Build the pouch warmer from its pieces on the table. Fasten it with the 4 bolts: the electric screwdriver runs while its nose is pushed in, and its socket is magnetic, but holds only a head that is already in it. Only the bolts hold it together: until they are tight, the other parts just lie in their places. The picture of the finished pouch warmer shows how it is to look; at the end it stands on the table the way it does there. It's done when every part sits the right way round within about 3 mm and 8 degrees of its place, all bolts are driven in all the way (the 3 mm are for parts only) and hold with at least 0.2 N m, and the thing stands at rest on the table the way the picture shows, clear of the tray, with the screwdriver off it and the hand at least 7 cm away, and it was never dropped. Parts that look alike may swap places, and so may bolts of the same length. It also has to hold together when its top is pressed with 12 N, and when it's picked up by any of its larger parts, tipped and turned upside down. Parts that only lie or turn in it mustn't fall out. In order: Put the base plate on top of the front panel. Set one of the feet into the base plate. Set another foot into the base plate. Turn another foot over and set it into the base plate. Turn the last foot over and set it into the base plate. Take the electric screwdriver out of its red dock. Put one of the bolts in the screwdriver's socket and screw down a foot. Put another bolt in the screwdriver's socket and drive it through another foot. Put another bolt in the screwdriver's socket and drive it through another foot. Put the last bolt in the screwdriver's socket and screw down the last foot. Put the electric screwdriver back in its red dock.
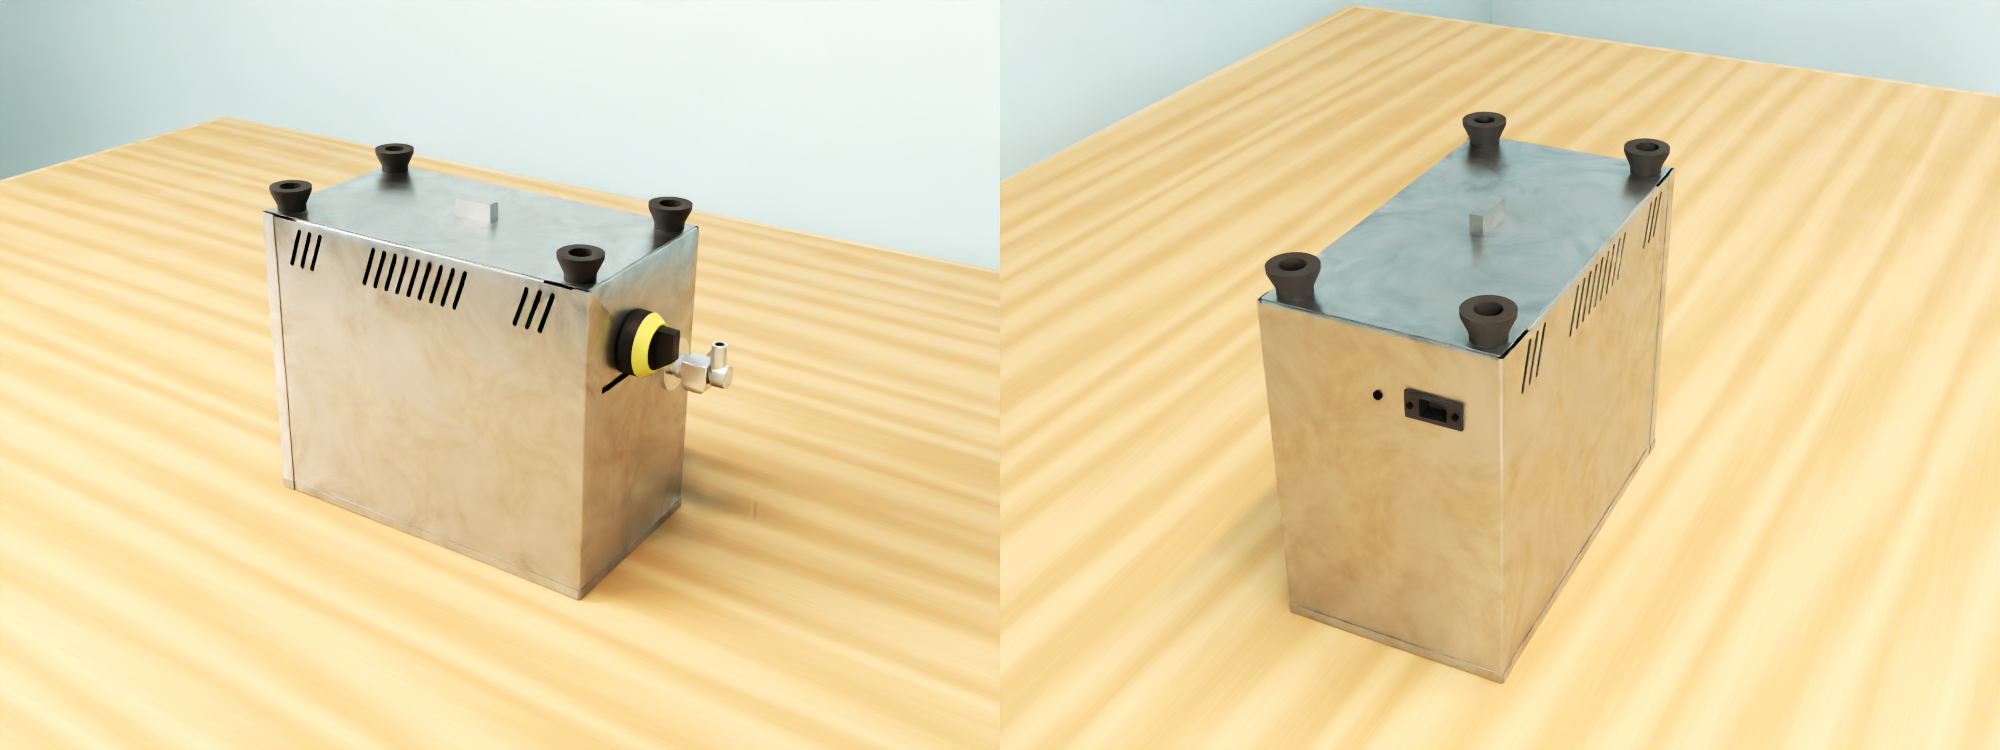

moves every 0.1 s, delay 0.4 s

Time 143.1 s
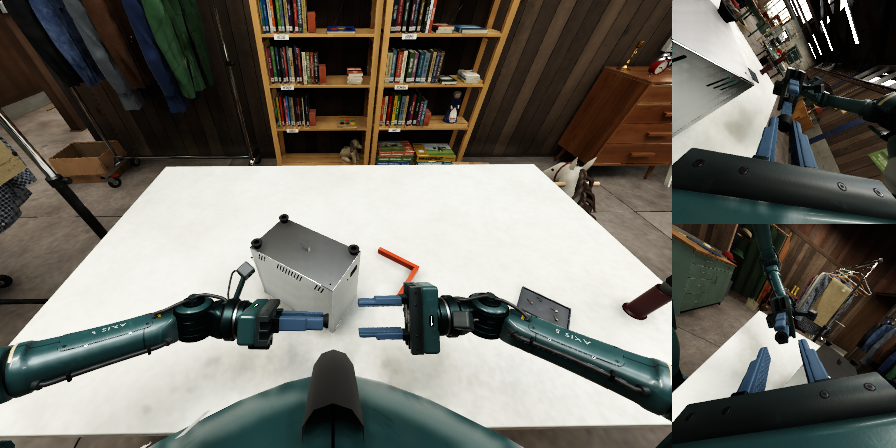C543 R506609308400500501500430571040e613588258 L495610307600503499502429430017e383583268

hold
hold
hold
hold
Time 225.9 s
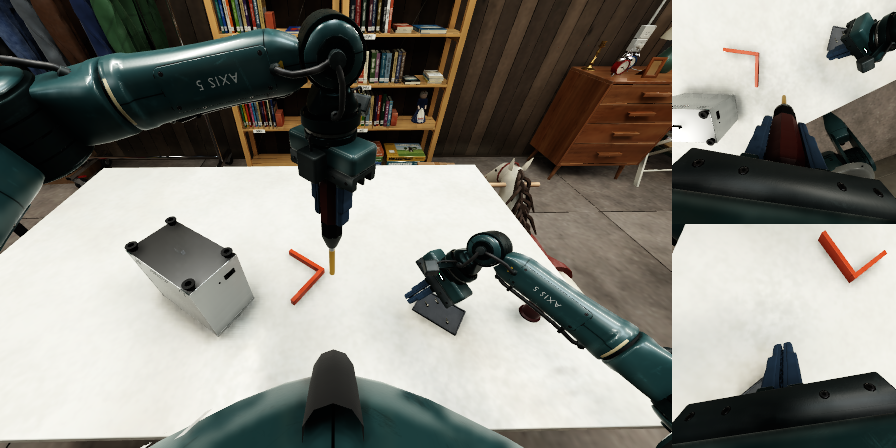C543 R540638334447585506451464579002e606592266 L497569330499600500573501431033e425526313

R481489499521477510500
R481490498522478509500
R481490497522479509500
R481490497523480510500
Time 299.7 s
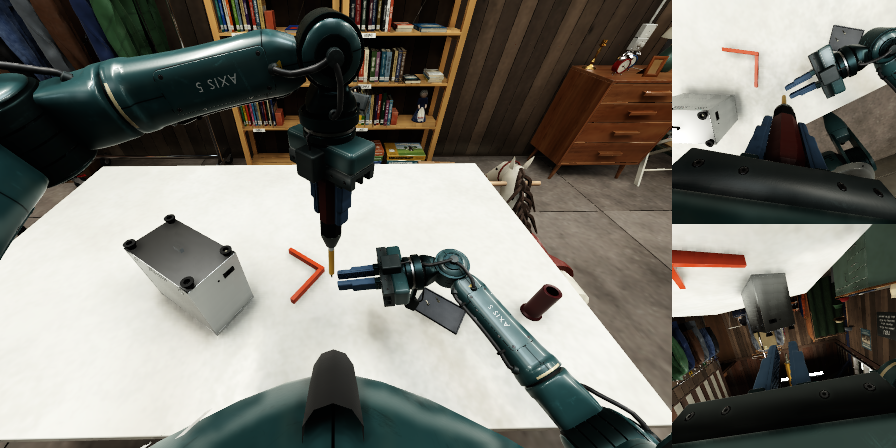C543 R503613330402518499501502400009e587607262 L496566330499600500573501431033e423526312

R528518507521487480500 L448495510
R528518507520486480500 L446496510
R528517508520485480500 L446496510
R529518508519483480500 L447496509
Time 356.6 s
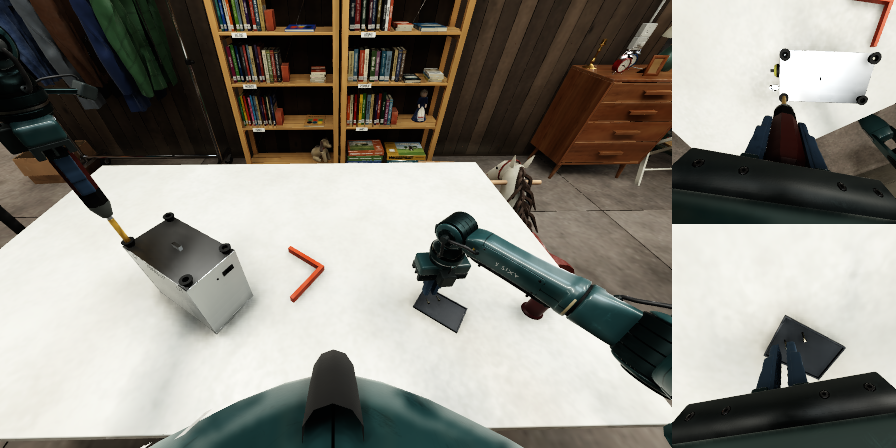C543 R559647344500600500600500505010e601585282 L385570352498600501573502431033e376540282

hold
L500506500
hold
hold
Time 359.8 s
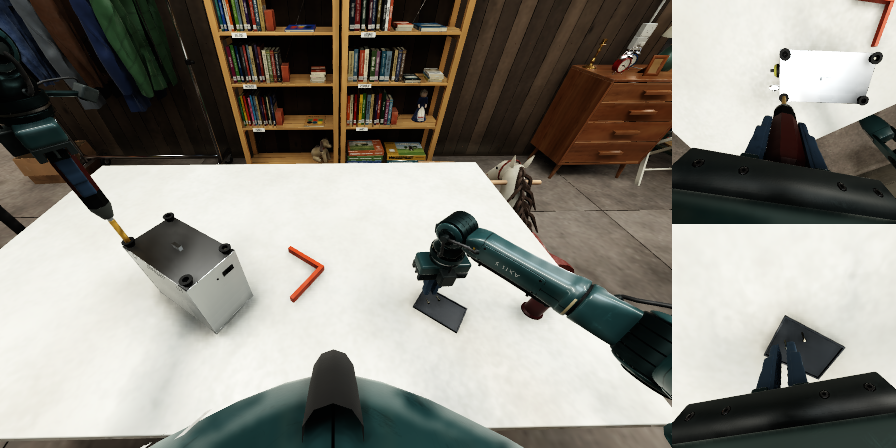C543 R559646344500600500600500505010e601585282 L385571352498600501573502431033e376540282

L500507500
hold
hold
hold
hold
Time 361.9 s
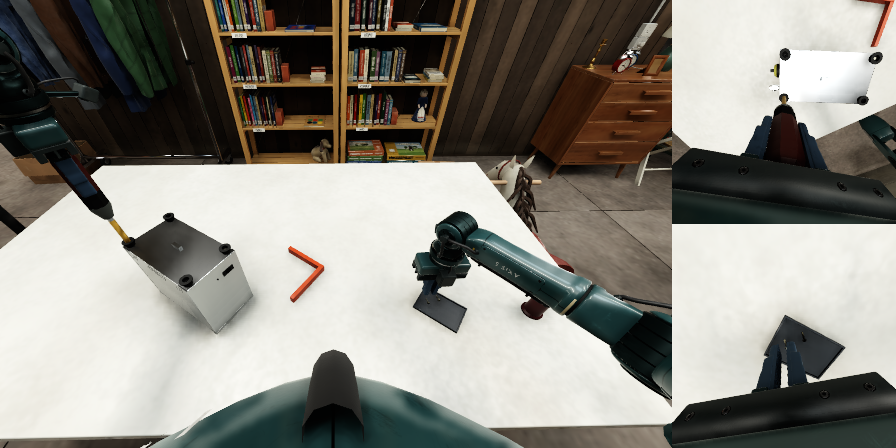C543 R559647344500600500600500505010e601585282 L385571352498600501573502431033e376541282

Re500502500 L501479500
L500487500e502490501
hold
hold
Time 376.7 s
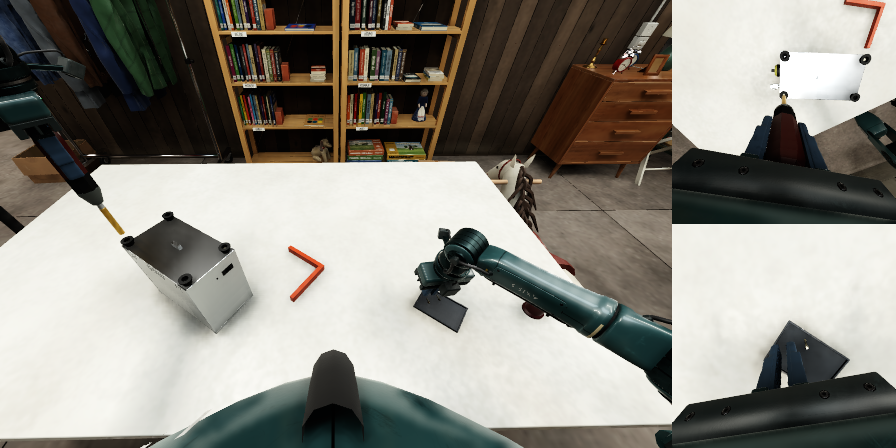C543 R559648344496597522599501513010e608585273 L385562352499600500573501431033e377534283

R500506500507497501500
R501508500505498501500
R501507499
hold
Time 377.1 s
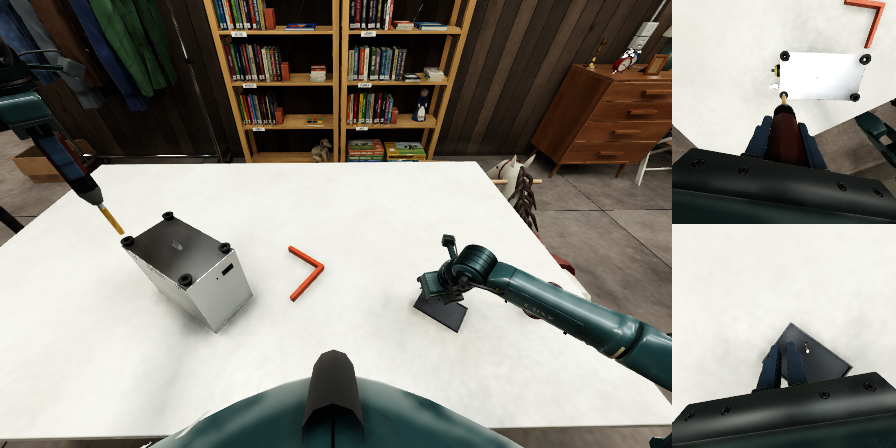C543 R558649344493593536598501518010e611585267 L385562352499600500573501431033e377534283

hold
R500500500
hold
hold
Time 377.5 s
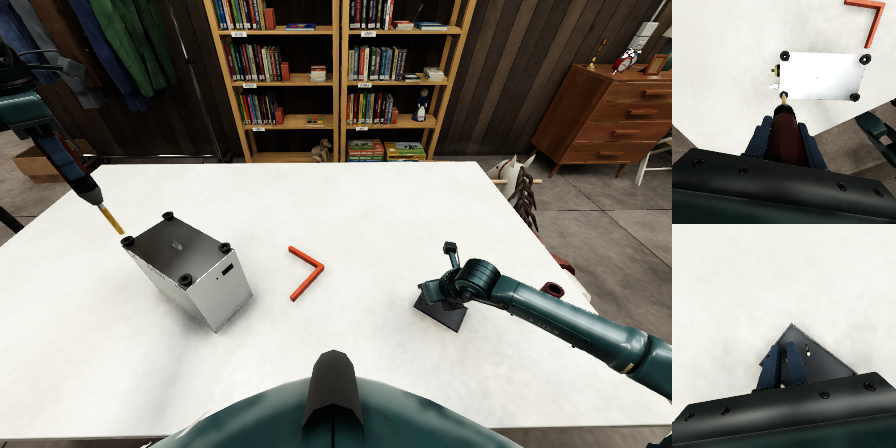C543 R558651344491591541598501520010e612586265 L385562352499600500573501431033e377534283

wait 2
R500501500
R500502500
R500503500
R500503500
R500503500
R500503500
R500503499
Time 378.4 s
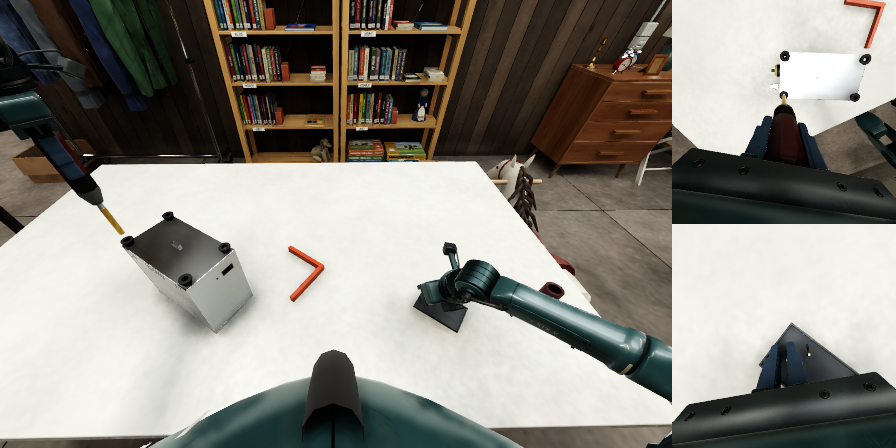C543 R558652344491591541598501520010e612586266 L385562352499600500573501431033e377534283

R500503499
R500504499
R500500500
hold
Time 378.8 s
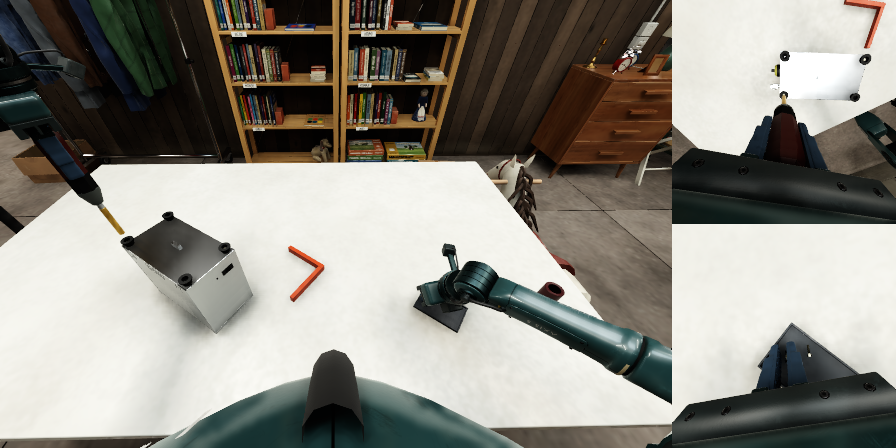C543 R558653344491591541598500520010e611586266 L385562352499600500573501431033e377534283

hold
hold
hold
hold
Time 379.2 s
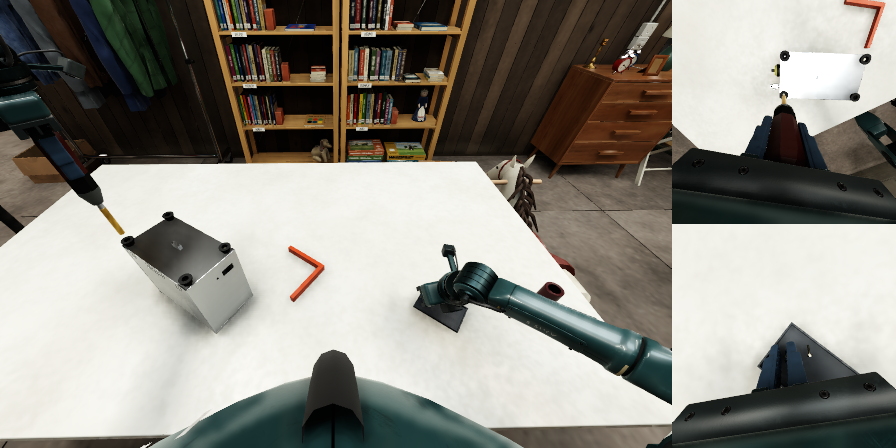C543 R558653344491591541598500520010e611586266 L385562352499600500573501431033e377534283

hold
hold
R500500499500500500491
hold
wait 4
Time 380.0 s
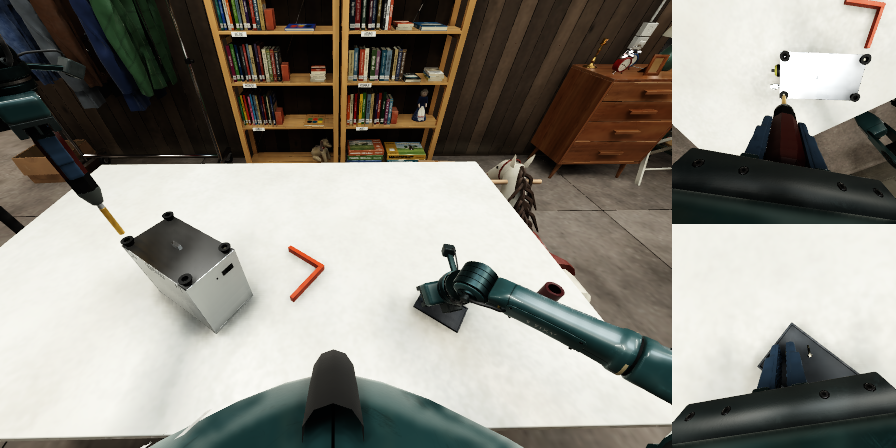C543 R558653344491591541598500520002e611586266 L385562352499600500573501431033e377534283

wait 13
R500495500 L504496499
R499484499500501500500 L512490498e501493500
R495476498498505504500 L524488496e501488499
R486475496494511511500 L538491493e501488499
R476478494490516516500 L547496490e502490500
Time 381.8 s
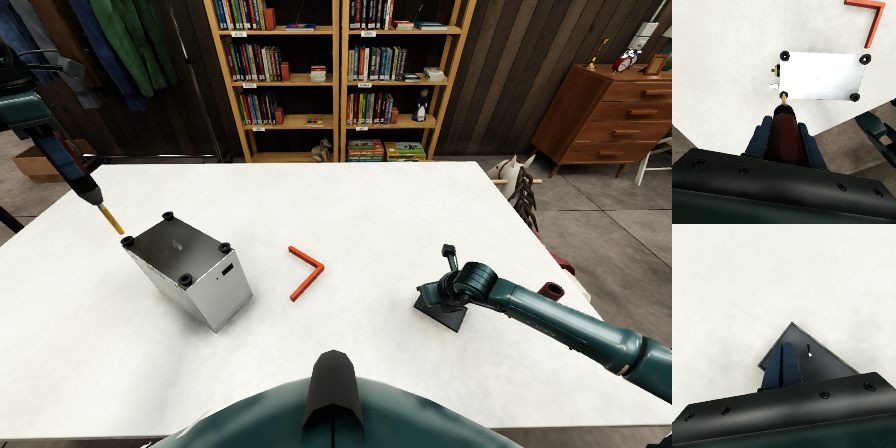C543 R558653344491591541598500520002e611586266 L386562352499600500573501431033e377534283

R470480493487519519500 L551498489e504490502
R469482492486521520500 L552498489
R469482492487521521500 L553498490
R469483491486521521500 L553498489
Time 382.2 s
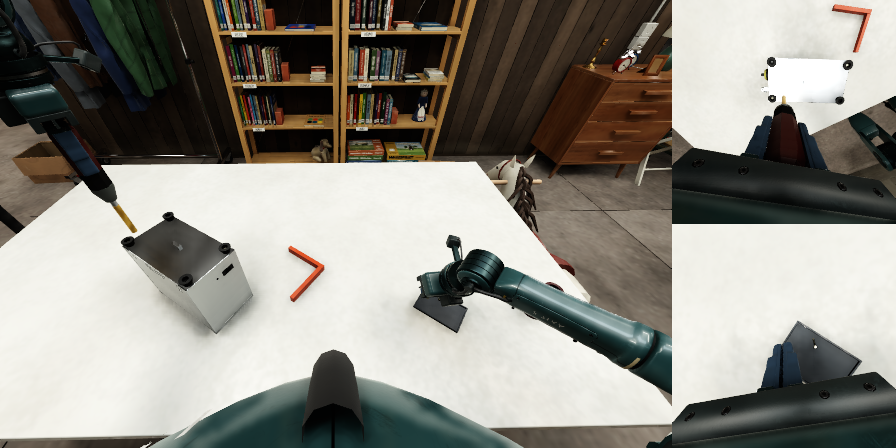C543 R553643342484592536599514506002e612585267 L399559350498600501573502431033e378530282

R468484492485520520500 L552498489
R468483492483520519500 L552498489
R468482492482520518500 L551498489e517492517
R469482492481520517500 L551498489
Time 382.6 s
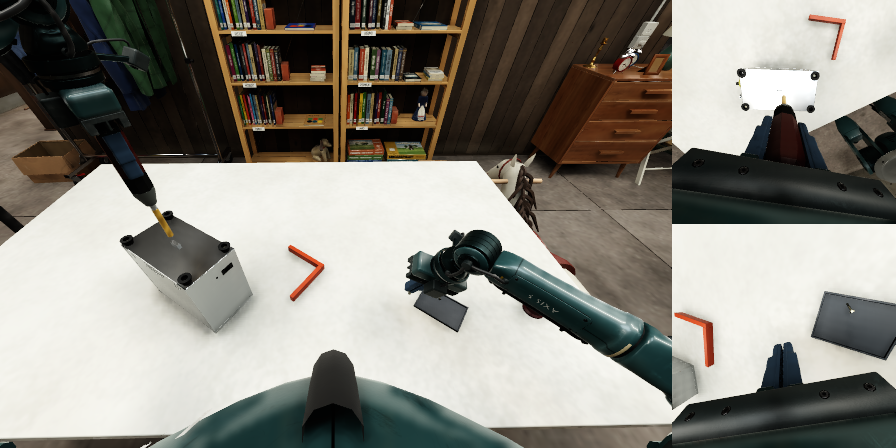C543 R540635339466591525587540472002e608588269 L421558345498600501573502431033e381527286

R469483492480519516500 L552498489
R469483492479519516500 L553498490
R469481492478518515500 L553497490
R469481491477517515500 L552497490
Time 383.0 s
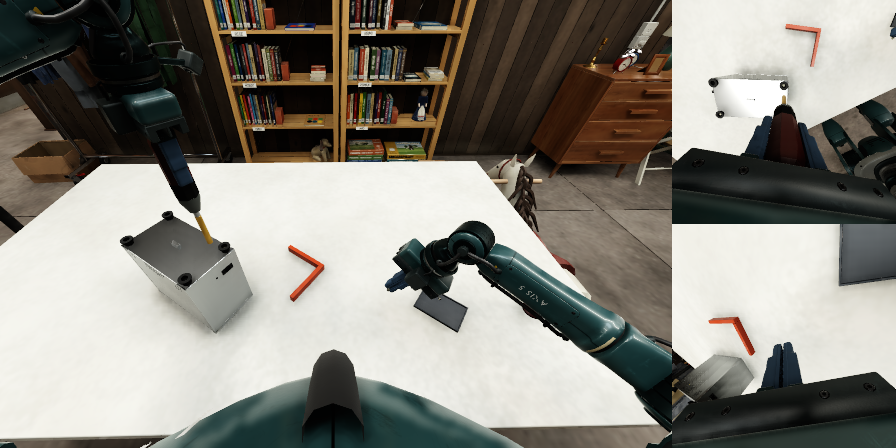C543 R526628336449584515562549438002e603592270 L442559340498600501573502431033e388525293

R470481492477517515500e480513501 L551498489e532490518
R471482493477516514500 L551499490
R471482493477516513500 L551499490500500499500
R475484494480514512500 L550501490
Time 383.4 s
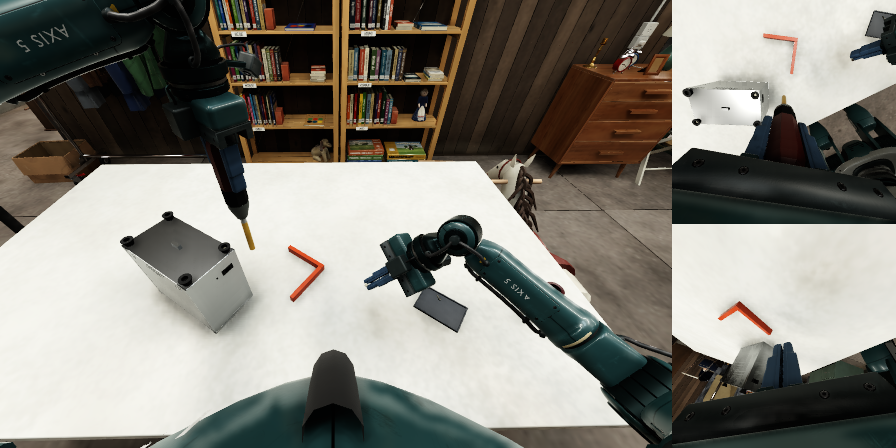C543 R513620332433574505532535412002e596597273 L464558336498600501573502431033e401522302

R481488495485510510500 L547504491
R488492497491506506500 L539509493
R494496499496503503500 L524514496
L511513498
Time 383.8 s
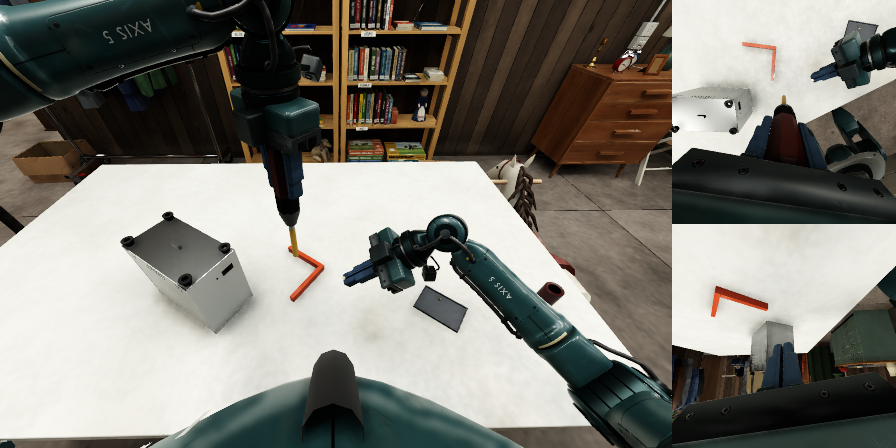C543 R501613330421561500506508400002e588602272 L485559331499600501573501431033e416519308

L503507499
hold
hold
hold
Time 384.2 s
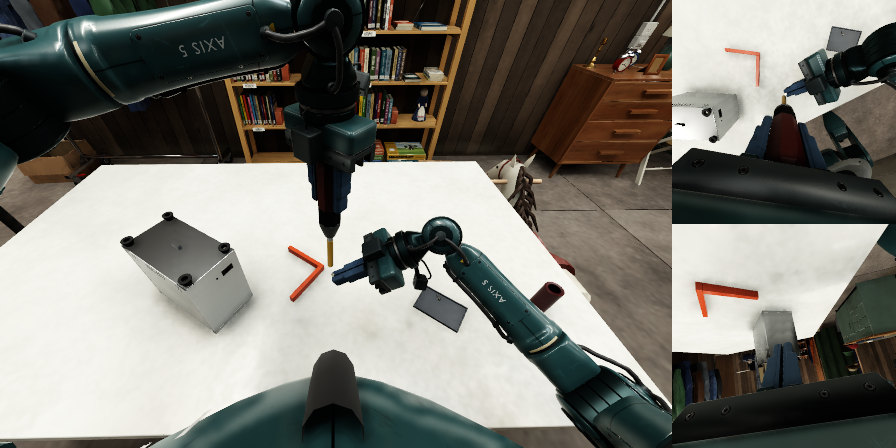C543 R498611329417556500500500400002e586603272 L497564329499600501573501431033e425521311

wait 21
L500501500
L500505499
L500508499
L500508499
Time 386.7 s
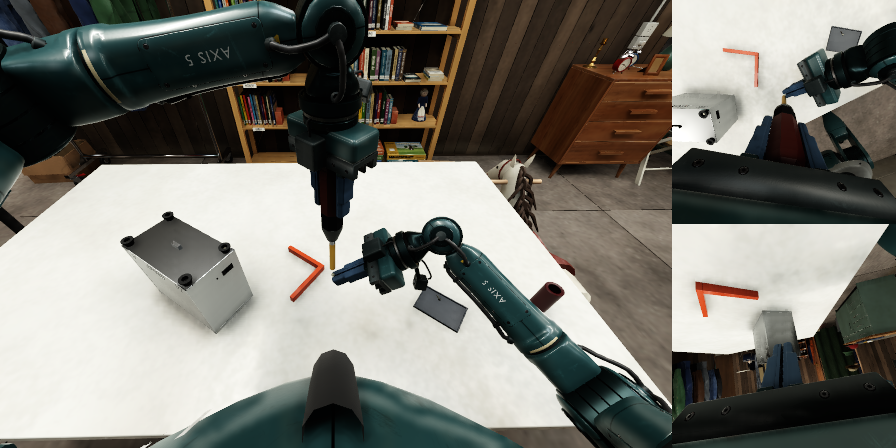C543 R498611329417556500500500400002e587603272 L497564329499600501573501431033e425521312

L500506500
L500504500
L500502500
hold
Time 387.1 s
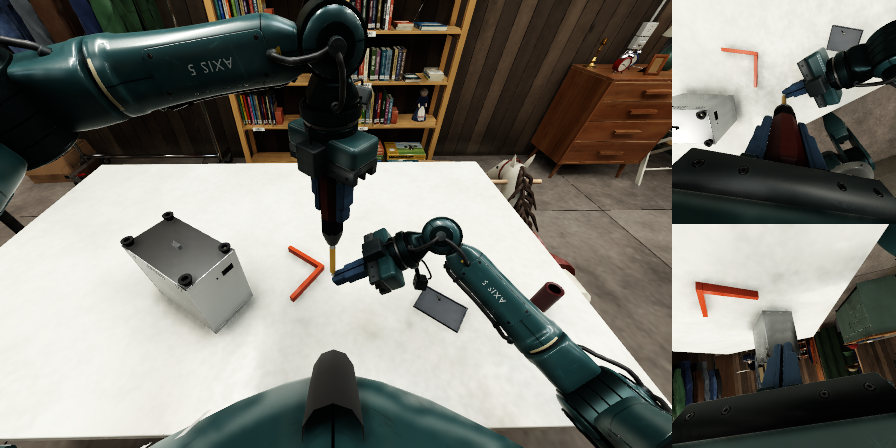C543 R498611329417556500500500400002e587603272 L497568329499600501573501431033e425523312

R500499500 L500500500
R500499500499500500500
hold
R500498499500500500500
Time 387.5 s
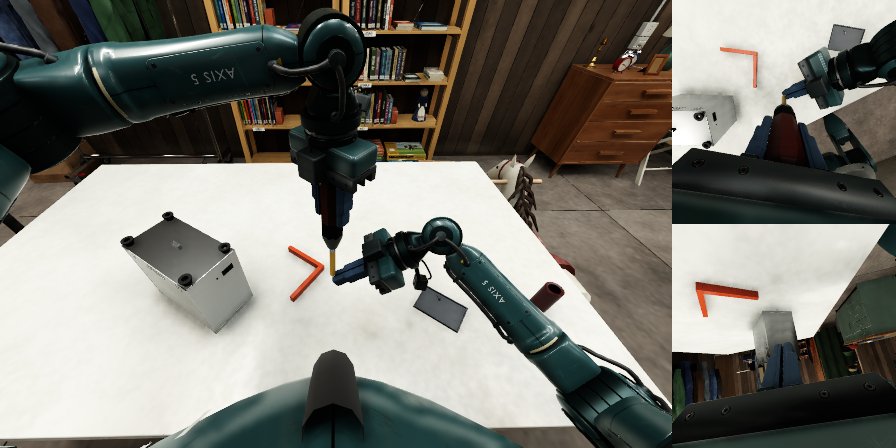C543 R498611329417556500500500400002e587603272 L497569329499600501573501431033e425523312

hold
hold
R500499500
hold
hold
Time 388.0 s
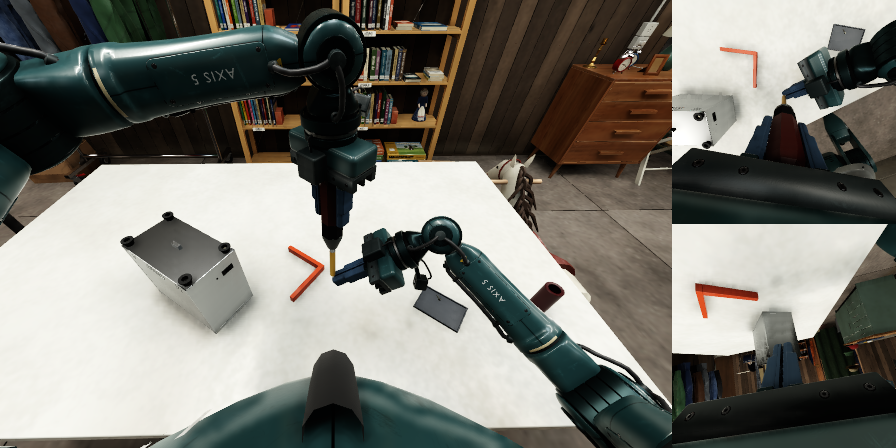C543 R498611329418557499500499400002e587603272 L497569329499600500573501431033e425523312

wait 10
L499499500500498500500
L499499500500492500500
L498499500500487500500
L500499500500482501500
L501499499500478501500
L502499500500475501500
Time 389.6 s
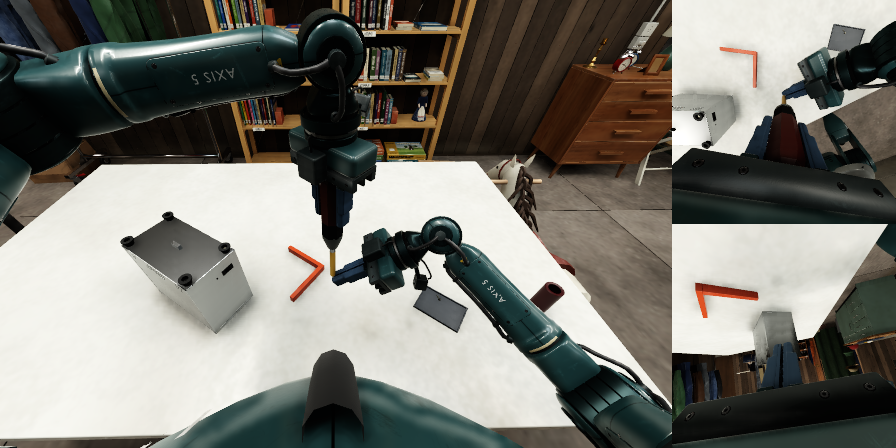C543 R498611329417556499500499400002e587603272 L497569329500600500574500433033e425523312

L500499500500472500500
L500499501500469500500e501492498
L499499501500467500500
L501499500500466501500
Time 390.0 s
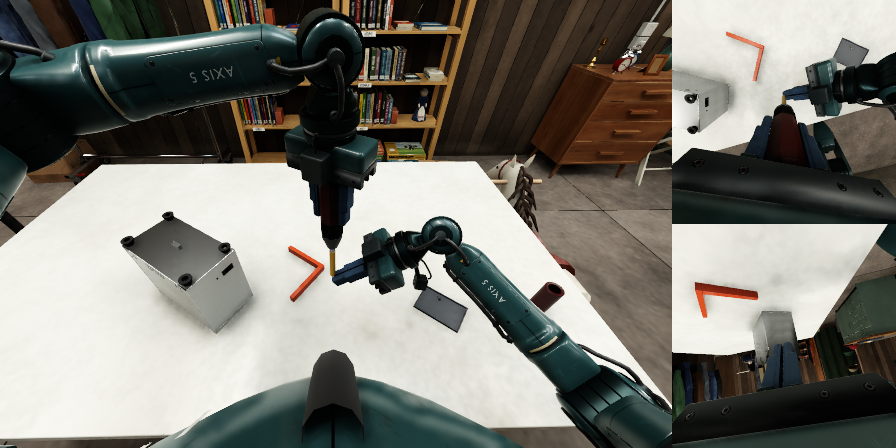C543 R498611329417556499500499400002e587603272 L497569329499600500590501456033e425522312

L501498499501467501500
L501498499501468501500
L500499500500475500500
L500500500500492500500
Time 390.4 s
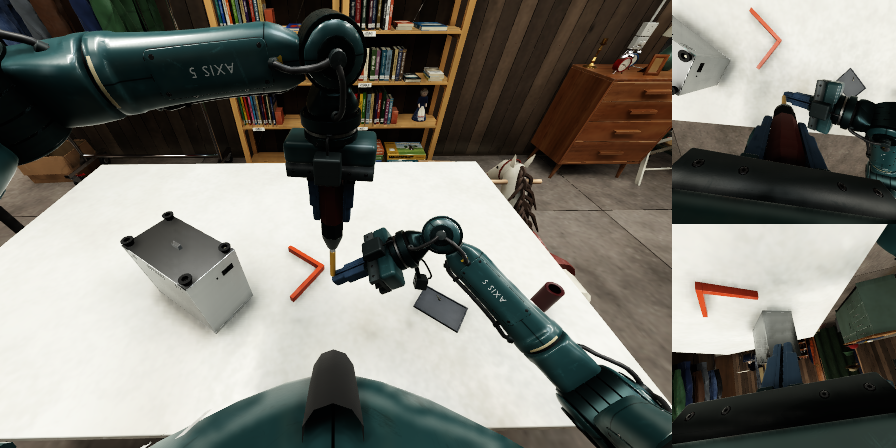C543 R498611329417556499500499400000e587603272 L497569329499600500600501500033e425520311

L500500499501505500500
L500498500500507500500
L500496500
hold
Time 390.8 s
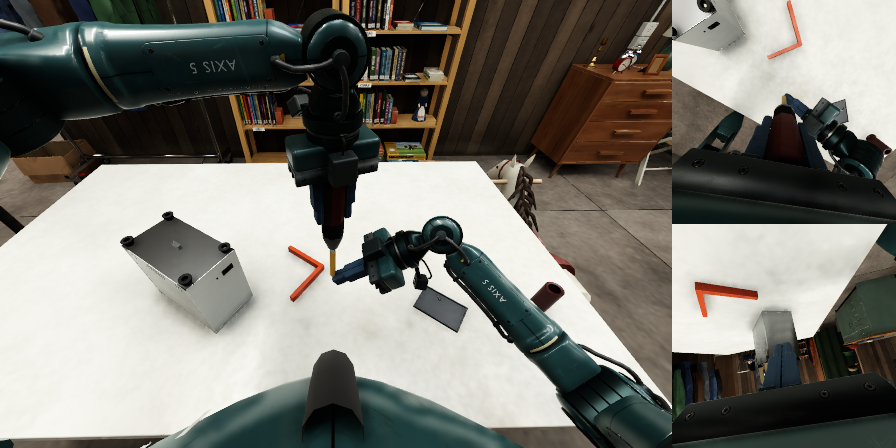C543 R498611329417556500500499400000e587603272 L498569329499600500592501538033e425518311

hold
hold
L500499500
L500498500
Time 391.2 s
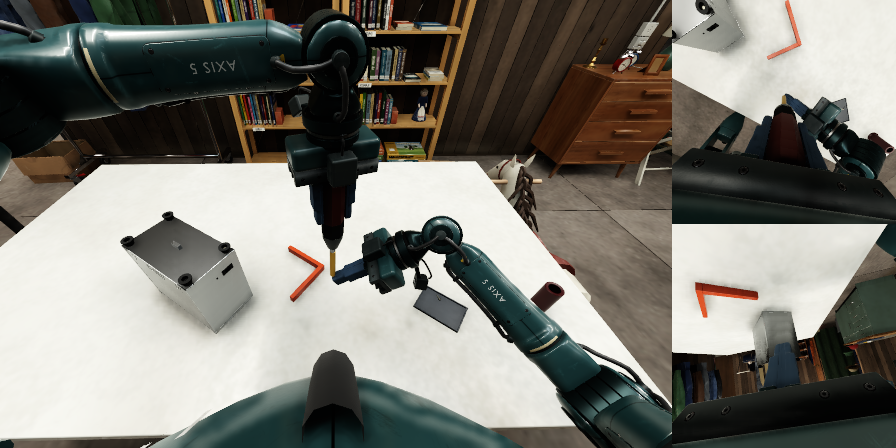C543 R498611329417556499500499400000e587603272 L498569329499600500595501531033e425518311

hold
hold
hold
hold
